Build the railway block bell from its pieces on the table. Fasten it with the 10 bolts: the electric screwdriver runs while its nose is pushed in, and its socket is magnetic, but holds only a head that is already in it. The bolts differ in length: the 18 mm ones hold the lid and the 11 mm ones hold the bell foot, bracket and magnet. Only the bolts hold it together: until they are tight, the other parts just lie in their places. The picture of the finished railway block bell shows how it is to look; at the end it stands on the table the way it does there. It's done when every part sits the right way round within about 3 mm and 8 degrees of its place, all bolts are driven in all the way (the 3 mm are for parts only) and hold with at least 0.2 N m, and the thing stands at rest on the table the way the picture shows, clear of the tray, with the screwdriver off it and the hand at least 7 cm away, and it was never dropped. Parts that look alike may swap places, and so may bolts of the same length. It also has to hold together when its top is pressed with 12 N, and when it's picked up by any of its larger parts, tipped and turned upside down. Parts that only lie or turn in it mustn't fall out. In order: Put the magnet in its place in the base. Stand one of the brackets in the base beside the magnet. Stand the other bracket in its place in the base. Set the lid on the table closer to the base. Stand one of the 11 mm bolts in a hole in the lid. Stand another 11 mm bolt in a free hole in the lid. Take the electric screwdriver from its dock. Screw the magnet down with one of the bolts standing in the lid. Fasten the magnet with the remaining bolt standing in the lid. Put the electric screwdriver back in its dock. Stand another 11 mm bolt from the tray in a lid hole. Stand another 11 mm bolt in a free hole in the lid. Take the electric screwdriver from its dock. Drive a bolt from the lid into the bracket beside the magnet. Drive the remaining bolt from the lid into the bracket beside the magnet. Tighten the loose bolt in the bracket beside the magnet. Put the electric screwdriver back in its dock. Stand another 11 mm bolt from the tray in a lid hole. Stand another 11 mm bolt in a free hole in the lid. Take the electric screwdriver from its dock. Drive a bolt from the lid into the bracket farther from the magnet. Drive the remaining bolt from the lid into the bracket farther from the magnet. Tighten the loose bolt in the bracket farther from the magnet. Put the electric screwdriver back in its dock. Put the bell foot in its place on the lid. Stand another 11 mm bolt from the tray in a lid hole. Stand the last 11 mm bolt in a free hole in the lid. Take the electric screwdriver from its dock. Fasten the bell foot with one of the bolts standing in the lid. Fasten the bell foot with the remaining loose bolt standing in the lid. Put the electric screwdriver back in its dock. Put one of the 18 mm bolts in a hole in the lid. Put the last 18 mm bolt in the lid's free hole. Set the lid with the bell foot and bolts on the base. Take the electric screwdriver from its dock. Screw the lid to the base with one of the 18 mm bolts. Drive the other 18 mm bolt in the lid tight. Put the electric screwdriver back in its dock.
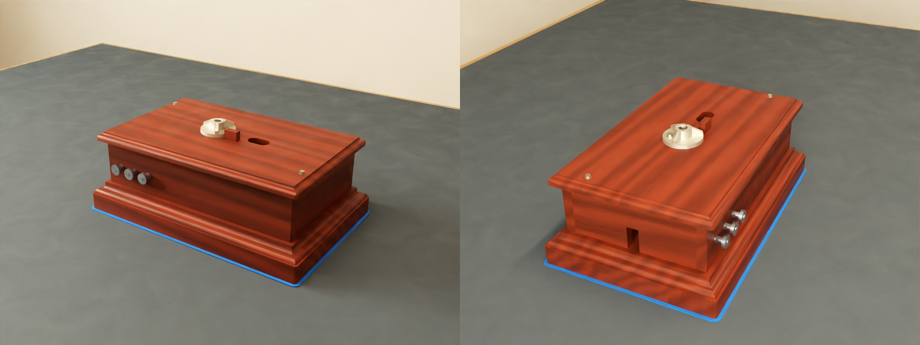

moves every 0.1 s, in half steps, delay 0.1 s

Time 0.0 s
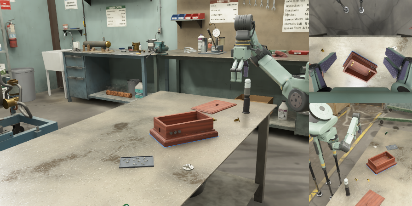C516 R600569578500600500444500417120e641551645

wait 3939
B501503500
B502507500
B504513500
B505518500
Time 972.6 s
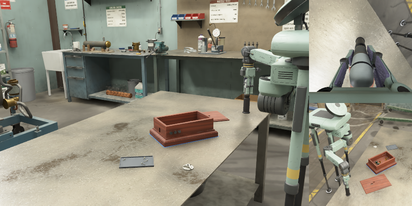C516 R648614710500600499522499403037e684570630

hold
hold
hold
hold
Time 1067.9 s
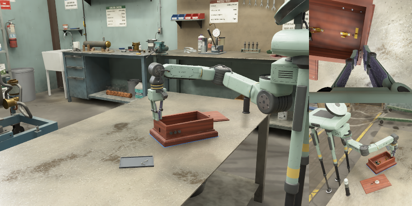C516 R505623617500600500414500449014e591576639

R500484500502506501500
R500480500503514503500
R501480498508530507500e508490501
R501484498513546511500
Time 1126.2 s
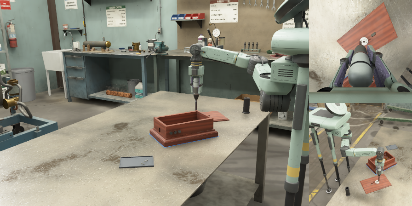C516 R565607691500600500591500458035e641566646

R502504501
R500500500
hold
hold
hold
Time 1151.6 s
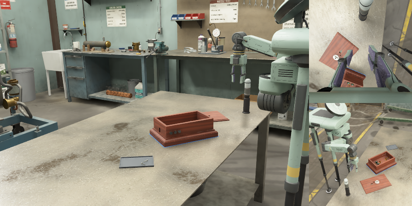C516 R624592685500600501581501442042e686558624

R424518424497458501500
R424520424497458501495
R426518426497460501500
R425518428497460501500
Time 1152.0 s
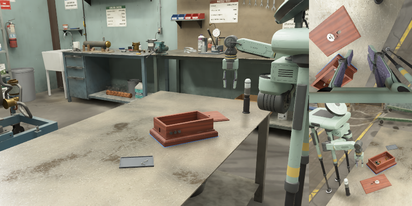C516 R608596668500600501595500470037e685558626

R421518433497460501497
R418518436500462500495
R412520438500462500500
R414520439499462502500
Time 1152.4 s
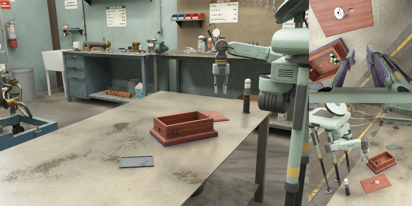C516 R591600653500600501600500500032e676558632

R412518438499462502500
R413516436499460502495
R421516433498462499500
R424518426499462502500
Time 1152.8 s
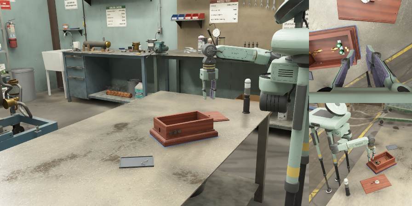C516 R572604640500600501596500529027e661558639

R431518422499462502500
R434518416499462502495
R438516416500464500500
R437518413500462500500e408506510
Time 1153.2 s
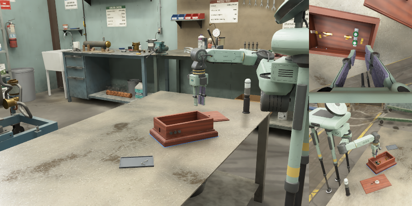C516 R557607623500600500584500555022e644558643

R437518413499462502500
R438518416499464502495
R436518415499464502500
R433518418498462499500
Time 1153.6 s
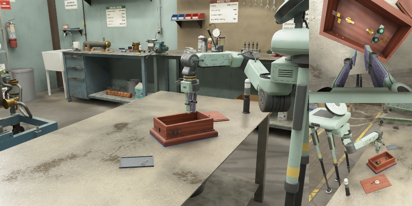C516 R544611604500600501565499576017e624558644

R434518421498460499500
R431520418499458502495
R431520418499458502500
R430520419499458502500
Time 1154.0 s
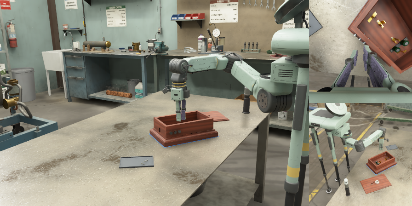C516 R529615586501600500540499592012e601560639

R429520423499456502500e405524457
R429520423499454502500
R429522423499452502500
R429522428499450502503
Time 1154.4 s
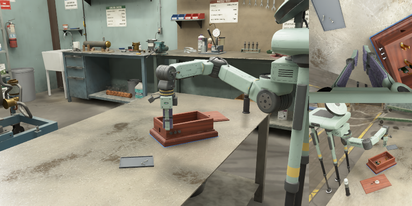C516 R514620568501600500507500600013e580564629

R429524428499446502500
R432530431499442502500
R444538444499446502496
R459548463499456502500
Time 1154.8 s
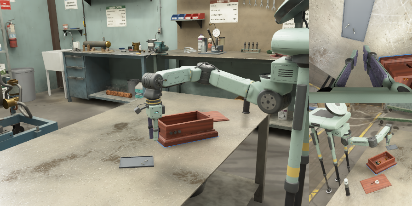C516 R499625553501600500468500595015e563569615

R476558480499472502500
R488568491499486502500
R494560498
R498544499
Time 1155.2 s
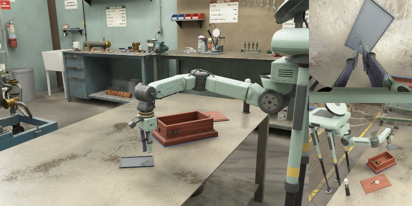C516 R493638547501600500447500585011e557576610

R500526500
R502514501
hold
hold
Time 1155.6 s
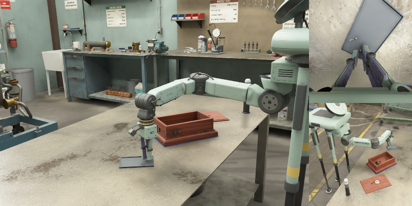C516 R493645547500600500447500585012e557579610

hold
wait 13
R500502500
R500506500
R500508500
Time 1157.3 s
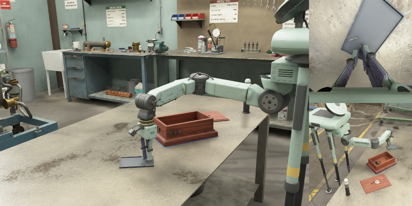C516 R493645547500600500447500585012e557580610

R500510500497500501500
R500508500
R500504500
hold
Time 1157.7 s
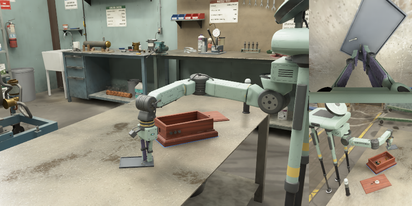C516 R493647547500600499447501585012e557581611

hold
R500502500500500500488
hold
hold
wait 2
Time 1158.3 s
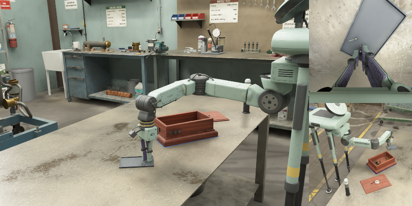C516 R493647547500600499447500585007e557581611

hold
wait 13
R500500500
R500498500
R501494503
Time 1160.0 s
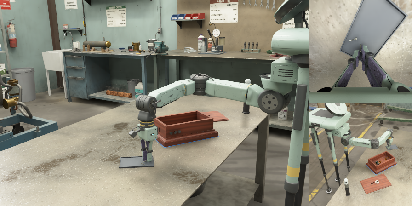C516 R493647547500600499447501585006e557581611

R502484505
R502474511500502500500
R505462526
R508452542500504500500
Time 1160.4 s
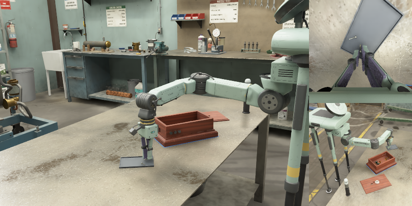C516 R493643548500600499447501585006e558579612

R511444560500506500500
R514444574500506500500
R517448584501506498500
R517452590501506498500e547484544
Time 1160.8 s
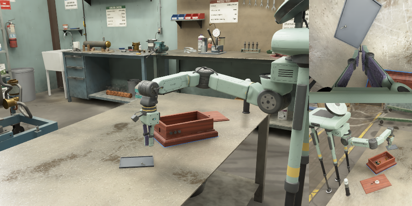C516 R495632560499600499450500587006e565573619

R518454593
R519460595500504500500
R518466593500506500500
R519470595501506498500
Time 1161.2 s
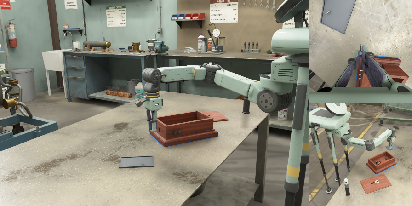C516 R499622580499600499453501588006e576570629

R519472595501506498500
R520474598500506500500
R519480600502506501500
R521488602502506501500
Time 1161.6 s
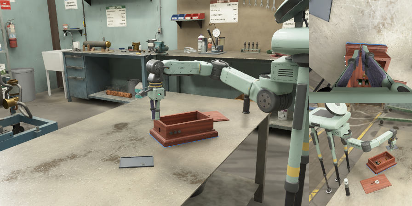C516 R503616601499600498457501590006e587567635

R519498595501506498500
R516510587501508498500
R513522572
R510528553502504501500
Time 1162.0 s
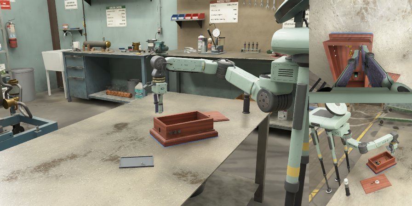C516 R507615622500600499462501593006e595568640

R505528532
R501524515
R499514504500502500500
R500506500
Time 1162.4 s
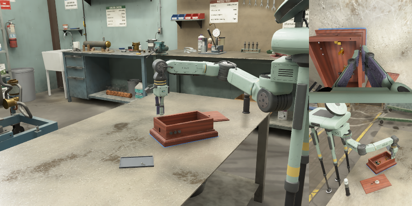C516 R509621630500600499464500593006e598571642

hold
R500502500
hold
hold
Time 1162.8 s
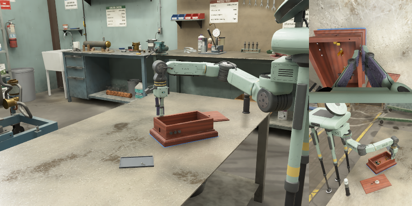C516 R509622630500600499465501594006e598571642

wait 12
R500502500
R500504500
R500506500499498497500
R500504500499498497514
R500502500500500500508
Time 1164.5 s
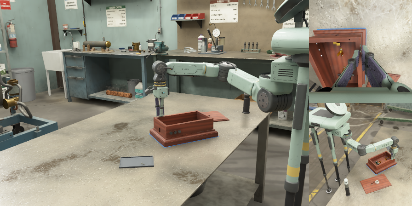C516 R508623630501600499464501593006e597572642

R501500498500500500500
hold
R498498499499498502500
R496498500499498508500
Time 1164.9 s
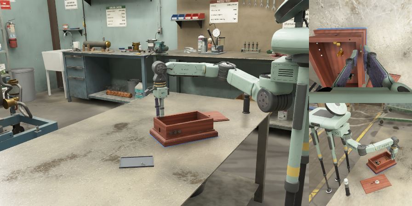C516 R509623629501600499464502593014e597572642

R494498498495496518500
R493496497490496531500
R493496497485498539500
R498498499482500542500e580562527
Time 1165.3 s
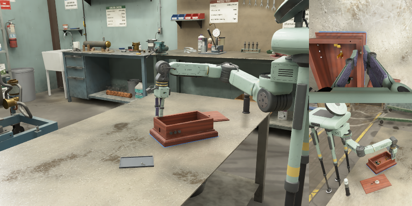C516 R507622629488599495461500592014e603574644

R502500501481500544500
R504500501481500544500
R506498502481500544500
R506502502481500544500
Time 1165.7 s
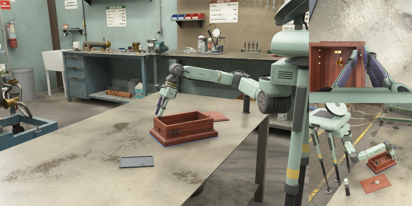C516 R507622629458589482461500592014e621588649

R505504504481500544500
R505502504481500544500
R506502502481500544500
R506504502483500543500
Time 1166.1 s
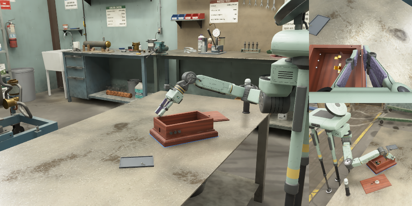C516 R508622630432567471461500592014e636609648

R504504501486500537500
R502504501488500525500
R502504501492500514500
hold
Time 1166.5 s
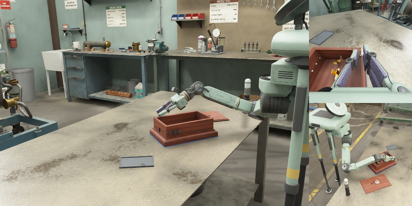C516 R509623630417543465462500592014e644628640

hold
hold
hold
hold
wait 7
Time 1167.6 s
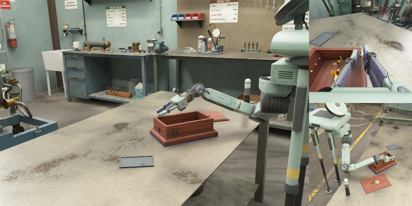C516 R510623630416541465462500592014e645630639

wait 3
R500502500
R498504499
hold
hold
R500500500500500500486
hold
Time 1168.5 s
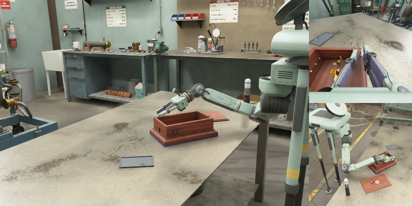C516 R509623630416541465462500592014e645631639

hold
hold
hold
hold
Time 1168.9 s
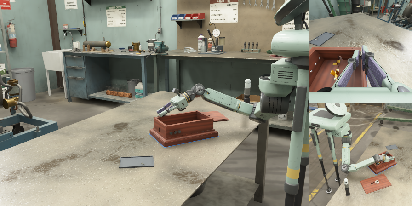C516 R509623630416541465462500592006e645631639

hold
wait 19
R500496500
R501492503
R503488510500500496500
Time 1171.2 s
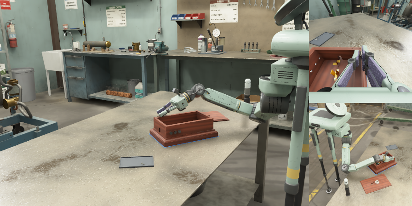C516 R509623630416541465462500592006e645630639

R507488520501502487500
R515494538501504475500
R523504558501506464500
R529514575501510453500
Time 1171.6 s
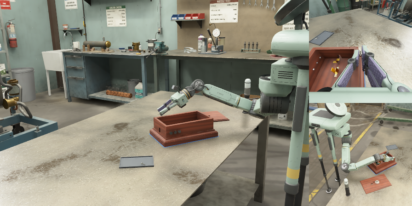C516 R512621636421552467464505593006e644619644

R534524588502512445500
R539528592503512441500
R539528592507514443500
R539528592509516443500
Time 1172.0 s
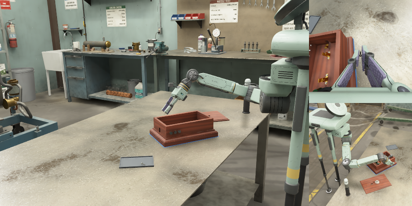C516 R518626653442576472474515595006e639603649

R539528594509518443500
R539528594512518442500
R540528597516518442500
R539526594517518444500
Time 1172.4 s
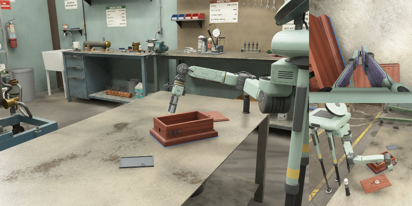C516 R527631673475595482493517598006e625587649

R535526586517518451500
R530528572516516459500
R523526552512510468500
R514522531508506479500
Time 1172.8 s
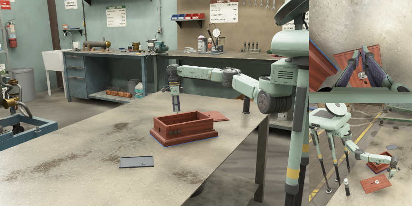C516 R534637691509599493510506599006e604581645

R507518516506502490500
R502516505
R499510502
hold
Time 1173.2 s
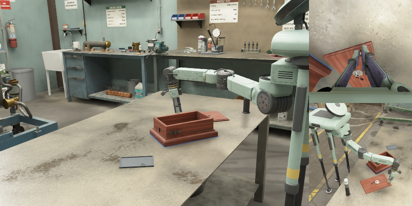C516 R536640695518598497513501599006e597582643

R500502500
hold
hold
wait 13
R503502499
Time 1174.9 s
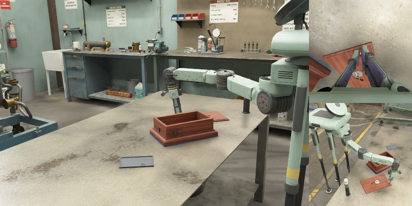C516 R536641696518598497513501599006e597582643

R503502499502500501500
hold
hold
hold
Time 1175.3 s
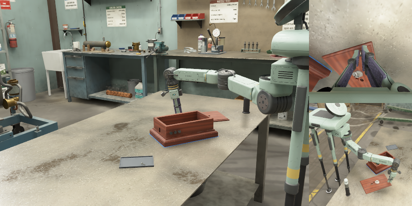C516 R537641695518598498513500599006e599582643

R500502500
R500506500
R500510500
R500508500
R500506500
